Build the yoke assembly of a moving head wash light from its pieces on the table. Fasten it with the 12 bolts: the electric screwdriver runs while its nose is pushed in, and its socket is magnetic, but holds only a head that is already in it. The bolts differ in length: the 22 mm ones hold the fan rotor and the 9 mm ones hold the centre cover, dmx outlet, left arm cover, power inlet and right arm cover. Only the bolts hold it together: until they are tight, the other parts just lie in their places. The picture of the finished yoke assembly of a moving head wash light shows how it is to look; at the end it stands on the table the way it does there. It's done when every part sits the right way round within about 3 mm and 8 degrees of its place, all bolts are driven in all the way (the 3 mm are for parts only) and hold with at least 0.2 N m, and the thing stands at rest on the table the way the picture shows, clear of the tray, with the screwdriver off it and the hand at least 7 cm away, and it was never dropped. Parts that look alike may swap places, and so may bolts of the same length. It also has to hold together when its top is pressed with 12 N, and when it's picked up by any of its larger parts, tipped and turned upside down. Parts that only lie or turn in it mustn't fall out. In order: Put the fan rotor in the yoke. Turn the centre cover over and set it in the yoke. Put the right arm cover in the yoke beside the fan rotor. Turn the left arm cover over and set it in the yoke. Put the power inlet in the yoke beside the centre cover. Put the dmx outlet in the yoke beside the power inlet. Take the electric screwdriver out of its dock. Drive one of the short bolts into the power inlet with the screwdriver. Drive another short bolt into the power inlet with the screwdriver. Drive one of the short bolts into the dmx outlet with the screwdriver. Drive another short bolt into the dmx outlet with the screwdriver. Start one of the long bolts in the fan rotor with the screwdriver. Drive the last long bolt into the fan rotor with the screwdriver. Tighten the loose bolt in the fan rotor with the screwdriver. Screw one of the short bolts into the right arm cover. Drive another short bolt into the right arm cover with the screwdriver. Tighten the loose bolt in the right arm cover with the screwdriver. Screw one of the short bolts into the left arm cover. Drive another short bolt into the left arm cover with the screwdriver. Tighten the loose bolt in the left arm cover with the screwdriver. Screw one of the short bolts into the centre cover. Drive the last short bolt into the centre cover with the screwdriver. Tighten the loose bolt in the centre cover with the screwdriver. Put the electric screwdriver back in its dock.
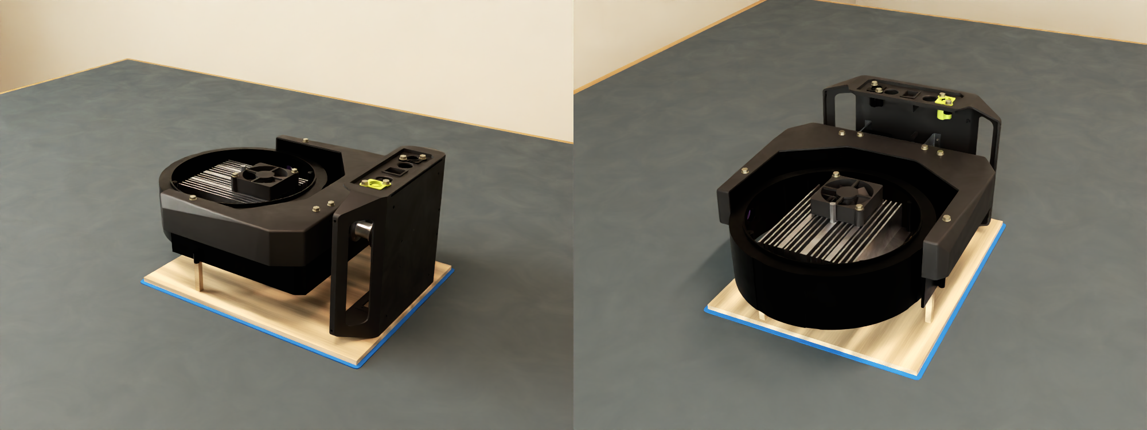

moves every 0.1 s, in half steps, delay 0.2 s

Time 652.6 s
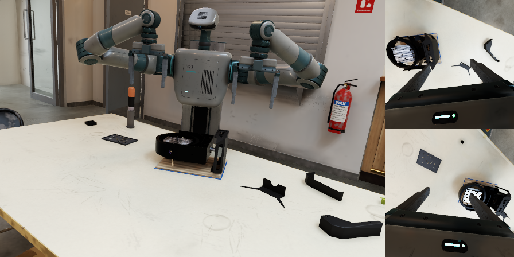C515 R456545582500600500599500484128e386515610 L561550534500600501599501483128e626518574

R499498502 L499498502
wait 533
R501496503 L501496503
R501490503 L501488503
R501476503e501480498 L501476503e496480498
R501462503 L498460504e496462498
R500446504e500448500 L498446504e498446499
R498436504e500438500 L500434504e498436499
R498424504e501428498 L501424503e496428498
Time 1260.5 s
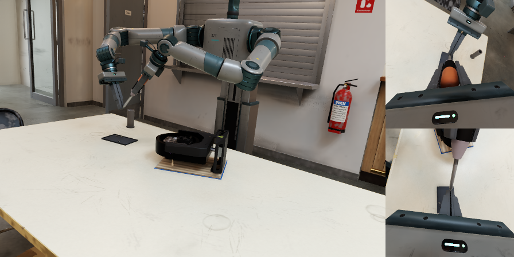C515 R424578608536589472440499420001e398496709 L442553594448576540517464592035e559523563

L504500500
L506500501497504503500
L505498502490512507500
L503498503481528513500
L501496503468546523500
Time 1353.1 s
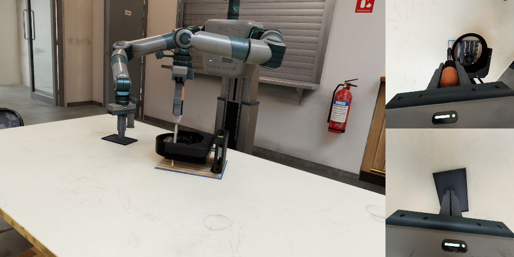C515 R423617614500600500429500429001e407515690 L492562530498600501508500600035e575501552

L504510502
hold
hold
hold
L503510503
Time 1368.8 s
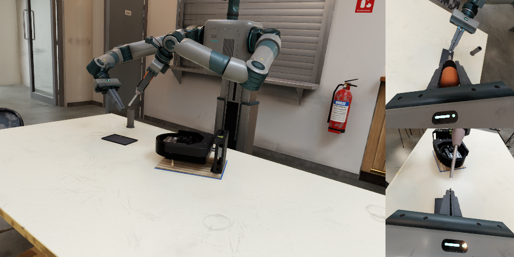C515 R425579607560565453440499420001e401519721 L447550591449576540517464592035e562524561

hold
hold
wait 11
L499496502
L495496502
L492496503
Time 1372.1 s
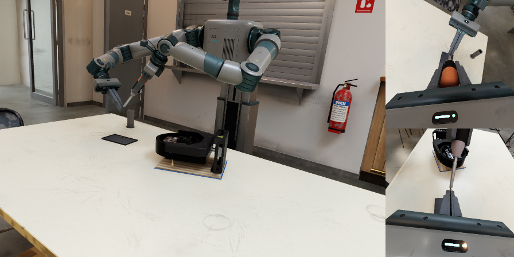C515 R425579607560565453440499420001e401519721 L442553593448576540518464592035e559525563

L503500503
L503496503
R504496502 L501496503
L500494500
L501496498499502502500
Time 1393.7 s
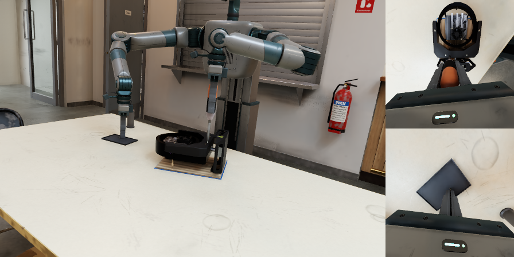C515 R424617619500600500476500597001e405504688 L523559540499600500508500600035e607504550

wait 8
L501498503
hold
L502498501
hold
hold
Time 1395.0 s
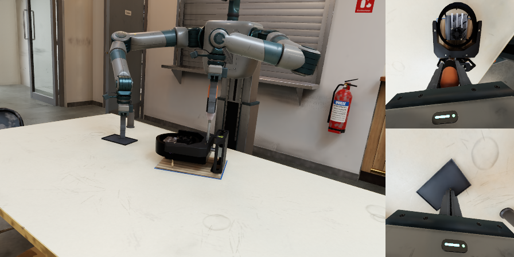C515 R424617619500600500476500597001e405504688 L523559540499600500508500600035e607504550

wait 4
L501500503
L502502501
L502504501498500499500
L501496503500500500500
hold
hold
hold
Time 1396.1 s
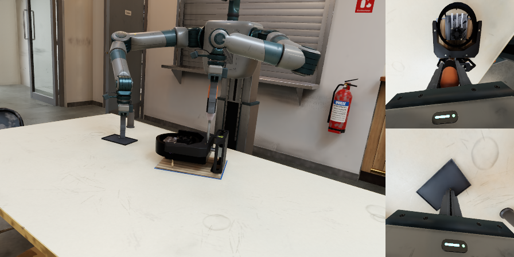C515 R424617619500600500476500597001e405504688 L523559540499600501508499600035e608504550

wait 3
L502496501498500499500
L503496499
hold
L500498500
hold
L501498503
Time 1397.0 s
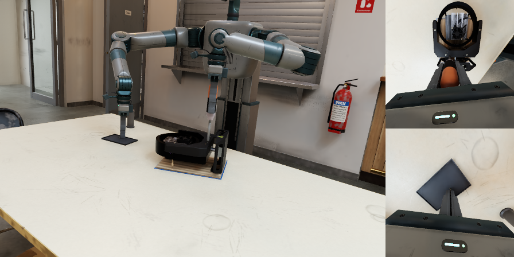C515 R424617619500600500476500597001e405504688 L524559539499600500508500600035e608504550

hold
hold
L501496503
hold
hold
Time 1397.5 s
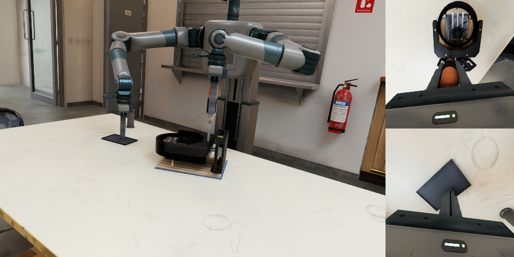C515 R424617619500600500476500597001e405504688 L524560539499600500508500600035e608504550

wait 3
L498496504
L498498504
L498500504
hold
L501500503
hold
L501498503
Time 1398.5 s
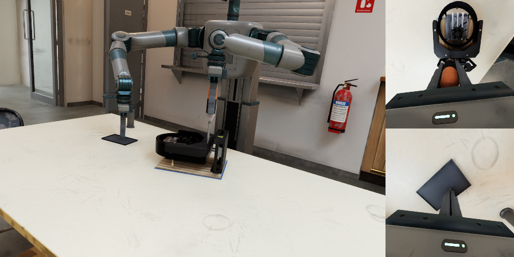C515 R424617619500600500476500597001e405504688 L523560539499600500507500600035e607505550

L501498503501500503500
hold
L501496503500500500500
L498496504500500500500
hold
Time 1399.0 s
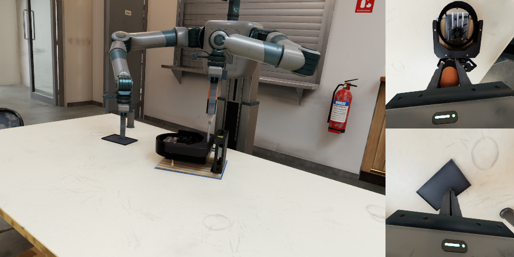C515 R424617619500600500476500597001e405504688 L523561539499600500507500600035e608505550

hold
L501496503
hold
hold
L501498503
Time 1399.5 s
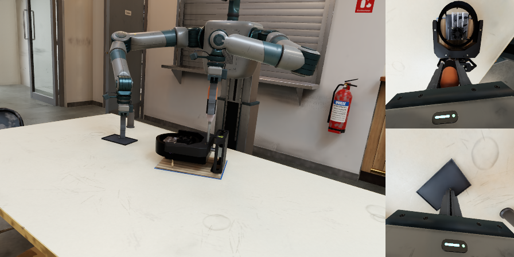C515 R424617619500600500476500597001e405504688 L523561539499600500507500600035e607505550

L498502504
L499504502
L499508502
hold
hold
L500504504
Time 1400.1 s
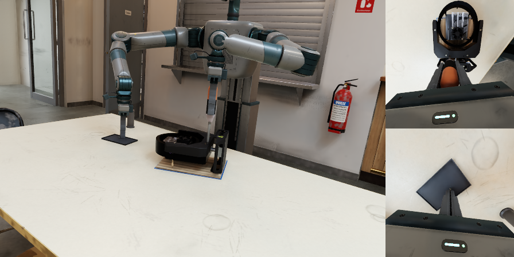C515 R424617619500600500476500597001e405504688 L523561539500600500507500600035e607505550

L498504504
hold
L497504501
hold
L500504500501500503500
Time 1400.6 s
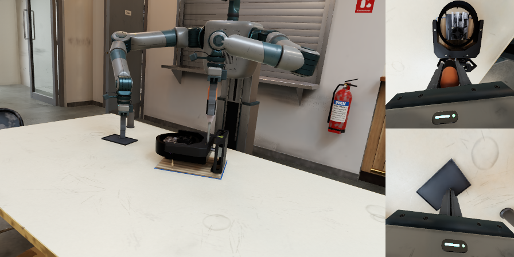C515 R424617619500600500476500597001e405504688 L523561539500600500507500600035e607505550

L502504501
L504504502
L500504504
hold
L498504504
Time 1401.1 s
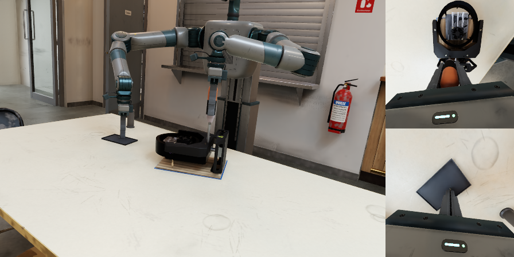C515 R424617619500600500476500597001e405504688 L523561539499600500507500600035e608505550

L497502501
hold
hold
L499500502
L499496502
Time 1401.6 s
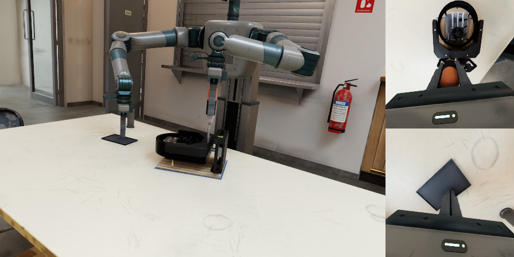C515 R424617619500600500476500597001e405504688 L523562539500600501507499600035e607505550

L499494502
hold
hold
hold
hold
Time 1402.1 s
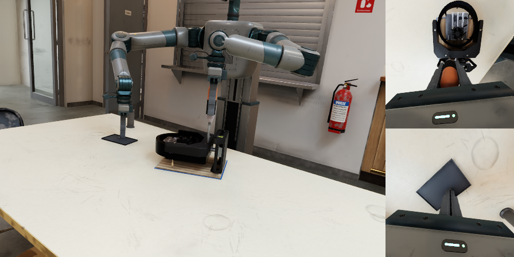C515 R424617619500600500476500597001e405504688 L523561539500600501507499600035e607505550

hold
hold
hold
hold
hold
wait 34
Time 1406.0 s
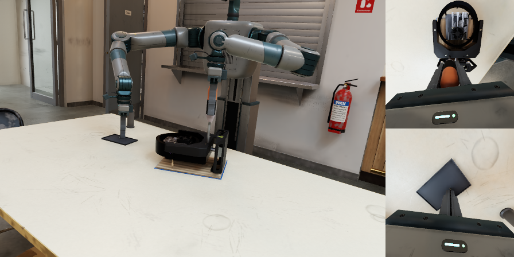C515 R424617619500600500476500597001e405504688 L523561539500600501507499600035e607505550

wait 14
R501494503
R501482503
R501468503500498500500 L499494502
R499454502498494499500 L499486502
R500450500497486497500 L499474502
R499454497494472495500 L497456503
R501464494488456492500 L486448507500500504500
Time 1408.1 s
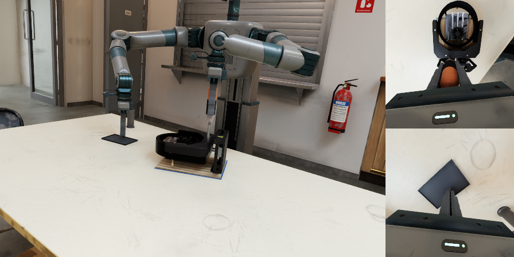C515 R423612619500600500474500597001e404500690 L523561539500600501507499600035e607505550

R501470492484442491500 L468454512504500506500
R502468490483432490500 L446464522508500510500
R503466488481428489500e489492528 L425480539513500515500
R503464488480428491500 L410488558515500520500
R503464488477428492500 L396494578518500524500
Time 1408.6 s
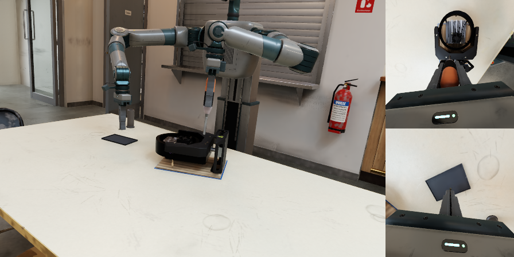C515 R424605617507599492442511581001e401498697 L517553541495600504507497600035e602503549

R502462490476428494500 L387492589517500525500
R500462489475428493500 L381490597519500526500
R500462489474428495500 L378490598521500527500
R501464487473430497500 L378492594521500527500
R503464488470430499500 L379492588521500527500
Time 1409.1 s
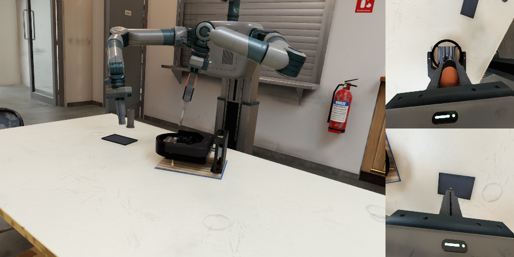C515 R424597614519597482411525537001e399497704 L494551558479596516509485599035e590509551

R503464488467432500500 L380492584520500529500
R500464489466432502500e496512523 L380488584520500529500
R503462488463432503500 L378484585520500529500
R503462488463434503500 L382484585519500526500
R505464489463434505500 L395484577518498524500
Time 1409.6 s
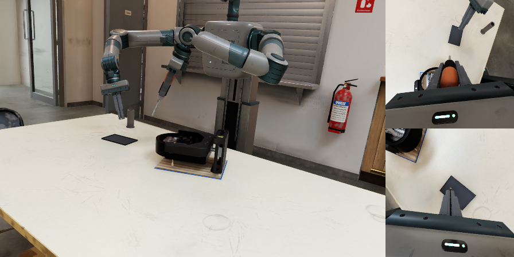C515 R424591612530592475405528489001e398499709 L471550574463588529513474596035e578515554

R504464491463436505500 L412490568515498520500
R504464491462440507500 L434504553510498516500
R506468492464448506500 L451516539506500511500
R508472493469456506500 L468522527
R507480494476464504500 L482518516
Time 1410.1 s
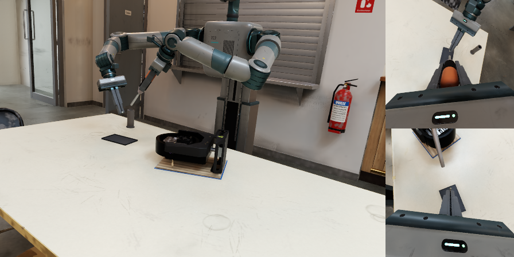C515 R424583609541585466423512437001e398504715 L448549591449577539517464592035e563524560

R503484497483474503500
R501488498490484502500 L501502503
hold
hold
hold
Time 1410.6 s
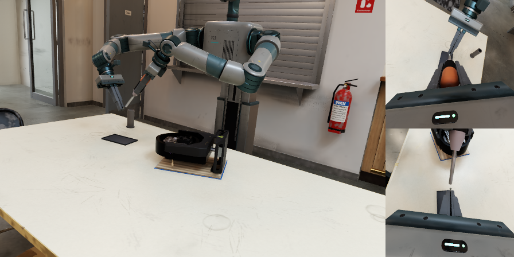C515 R424579608547581464439500421001e398506716 L444553593448575540518464592035e561525562

R504498502
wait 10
L499496502
L496498505
L491498505
L491500505
R502496501
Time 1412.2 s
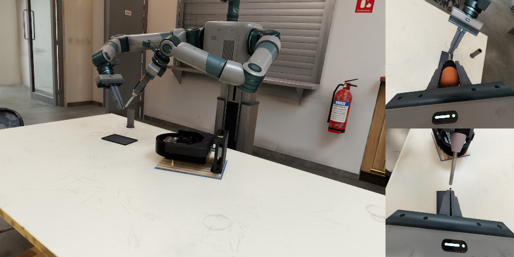C515 R424579608547581464439500421001e398506716 L444553594448575540518464592035e561525562

hold
hold
hold
hold
hold
hold
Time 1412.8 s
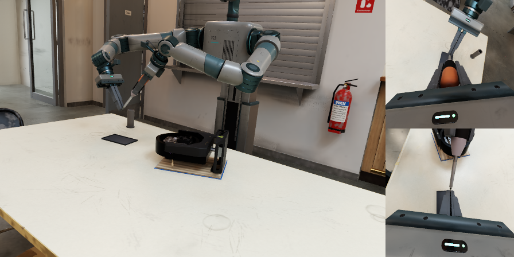C515 R424579608547581464439500421001e398506716 L442553594448575540518464592035e559526562

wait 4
L502496501
L499498502
L497500503
L498502504
hold
L504500502
L504498502
L503496503
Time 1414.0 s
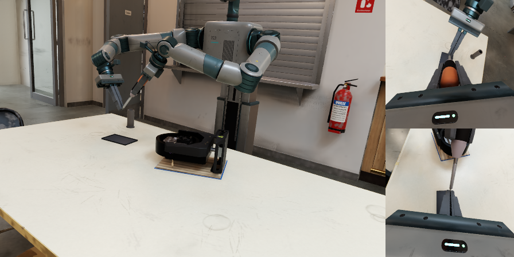C515 R424579608547581464439500421001e398506716 L441554594448575540518464592035e559526563

L501494503
L499494502
L499496502496508505500
L500498500488520512500
L502498501475540522500
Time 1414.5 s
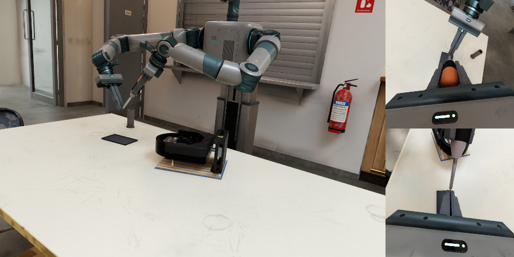C515 R424579608547581464439500421001e398506716 L441554595448576540519464592035e558525563

L502498501462556531500
L503496499451572539500
L503496499444584545500
L503496499442590546500
L503496499441590548500
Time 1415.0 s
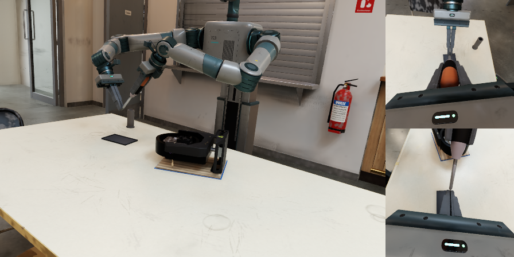C515 R424579608547581464439500421001e398506716 L441554595448575541559497580035e558525563

L503496499443584544500
L503494499449576540500
L502496501456562533500
L502498501469548525500
L502498501480530515500
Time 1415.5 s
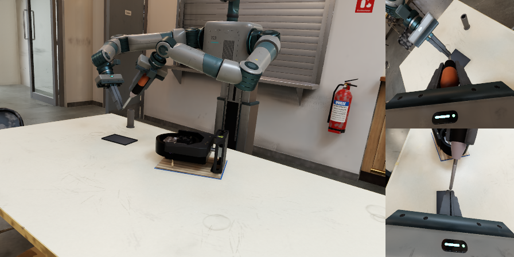C515 R424579608547581464439500421001e398506716 L441554594449576541586544527035e558524562

hold
hold
hold
hold
hold
